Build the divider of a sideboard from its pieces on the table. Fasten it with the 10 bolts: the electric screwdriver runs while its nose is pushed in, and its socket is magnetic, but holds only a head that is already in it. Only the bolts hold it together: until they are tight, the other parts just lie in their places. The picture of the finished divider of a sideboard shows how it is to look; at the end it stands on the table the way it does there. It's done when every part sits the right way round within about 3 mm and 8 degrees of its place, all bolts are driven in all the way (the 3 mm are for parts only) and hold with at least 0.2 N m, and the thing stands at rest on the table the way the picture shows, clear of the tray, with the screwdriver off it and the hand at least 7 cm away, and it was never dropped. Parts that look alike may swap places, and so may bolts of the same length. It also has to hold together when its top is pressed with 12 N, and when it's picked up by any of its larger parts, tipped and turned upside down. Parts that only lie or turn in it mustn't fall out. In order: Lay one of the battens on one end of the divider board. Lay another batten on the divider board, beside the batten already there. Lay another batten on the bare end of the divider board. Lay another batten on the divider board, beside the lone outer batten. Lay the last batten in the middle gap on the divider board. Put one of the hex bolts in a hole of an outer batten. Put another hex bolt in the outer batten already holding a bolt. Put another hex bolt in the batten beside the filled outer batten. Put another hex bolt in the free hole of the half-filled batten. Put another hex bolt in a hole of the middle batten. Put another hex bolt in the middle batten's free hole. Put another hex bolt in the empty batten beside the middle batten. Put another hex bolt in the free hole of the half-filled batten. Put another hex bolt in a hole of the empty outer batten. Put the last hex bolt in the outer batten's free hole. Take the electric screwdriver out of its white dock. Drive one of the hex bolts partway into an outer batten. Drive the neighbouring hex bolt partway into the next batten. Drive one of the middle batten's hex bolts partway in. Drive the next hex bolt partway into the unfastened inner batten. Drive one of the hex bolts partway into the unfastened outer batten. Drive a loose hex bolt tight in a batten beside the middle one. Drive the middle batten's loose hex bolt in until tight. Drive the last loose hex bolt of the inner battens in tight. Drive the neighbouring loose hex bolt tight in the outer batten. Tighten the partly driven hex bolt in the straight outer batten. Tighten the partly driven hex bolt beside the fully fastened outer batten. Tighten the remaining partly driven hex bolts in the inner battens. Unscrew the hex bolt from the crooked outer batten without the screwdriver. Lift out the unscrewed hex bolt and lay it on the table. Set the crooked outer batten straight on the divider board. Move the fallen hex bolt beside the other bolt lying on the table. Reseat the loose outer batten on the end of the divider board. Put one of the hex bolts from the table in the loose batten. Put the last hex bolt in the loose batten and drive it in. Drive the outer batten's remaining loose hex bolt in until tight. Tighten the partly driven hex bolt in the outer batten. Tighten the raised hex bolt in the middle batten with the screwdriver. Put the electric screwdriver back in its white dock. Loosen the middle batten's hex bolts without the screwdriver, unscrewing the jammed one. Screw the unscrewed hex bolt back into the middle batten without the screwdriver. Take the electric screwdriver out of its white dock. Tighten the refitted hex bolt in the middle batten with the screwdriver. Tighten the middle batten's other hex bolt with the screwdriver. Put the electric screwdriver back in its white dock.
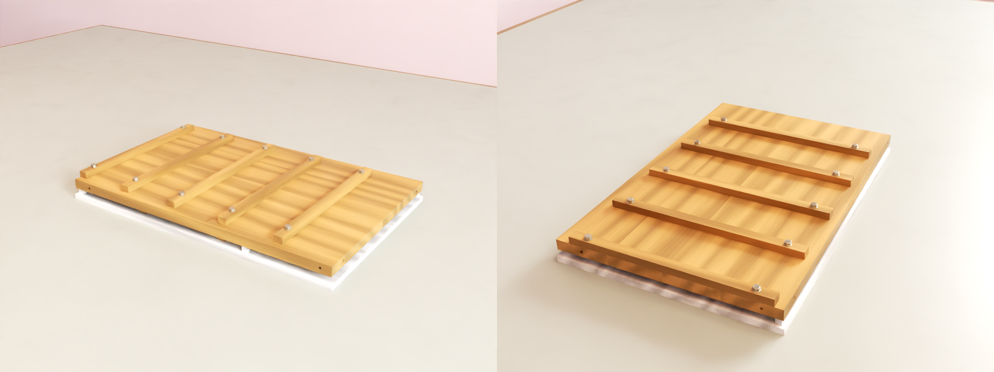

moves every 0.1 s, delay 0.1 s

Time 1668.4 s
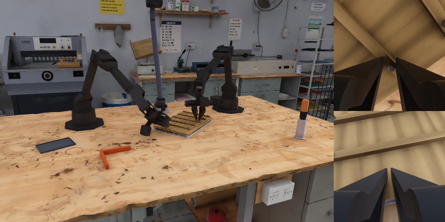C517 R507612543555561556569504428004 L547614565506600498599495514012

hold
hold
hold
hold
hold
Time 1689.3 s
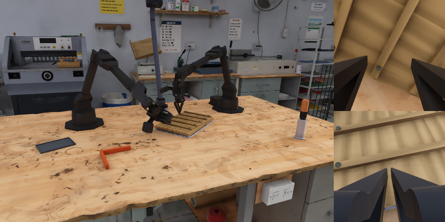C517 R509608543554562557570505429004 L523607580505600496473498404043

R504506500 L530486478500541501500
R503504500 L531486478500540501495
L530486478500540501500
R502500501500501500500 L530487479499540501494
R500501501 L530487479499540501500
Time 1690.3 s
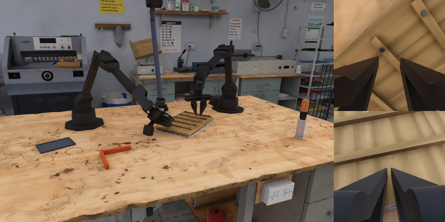C517 R510612542555562556569504428004 L548607565506600497401506487021

hold
L499487497497502502503
hold
hold
L498487498497501502496
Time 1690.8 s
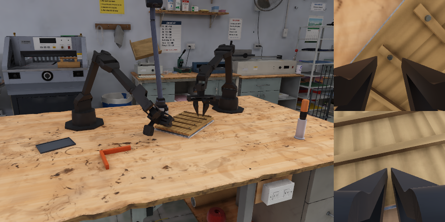C517 R510612542555562556569504428004 L550607563506600497400506495024

hold
hold
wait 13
L498491499498500502497
L497499500499500502507
L496506501500501501497
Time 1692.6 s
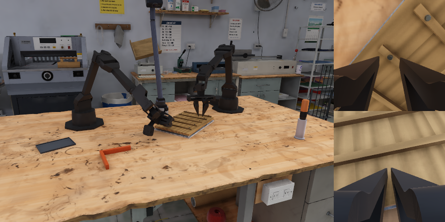C517 R510612542555562556569504428004 L550607564506600497400506495017

L496509501
L496509502
L497505501
hold
hold
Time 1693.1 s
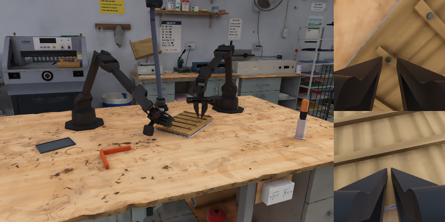C517 R510612542555562556569504428004 L549610564505600498400505496014

hold
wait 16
L498499500
L499501499
L500502498
L500503498
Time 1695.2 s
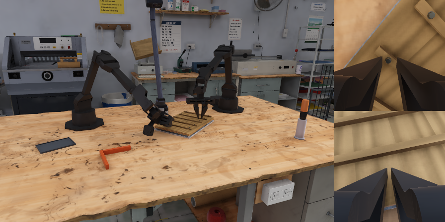C517 R510612542555562556569504428004 L549610564505600498400505496014

L500503498
L501504498499499501503
L501504498
L501504498499499501496
hold
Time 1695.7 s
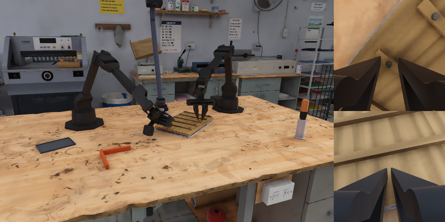C517 R510612542555562556569504428004 L550613564505600498400505496017

L499499498
L498495497498500501500
L497493497
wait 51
L498497499499500501500
L498499501500500500500
L498500501
L498499500
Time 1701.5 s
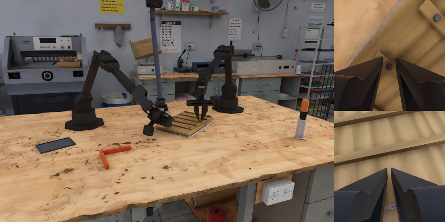C517 R510612542555562556569504428004 L550613564505600497400505496013

L498495498499500501500
L498492497498500502500
L498491497
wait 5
L498491496498500502494
hold
hold
L497491496497500502497
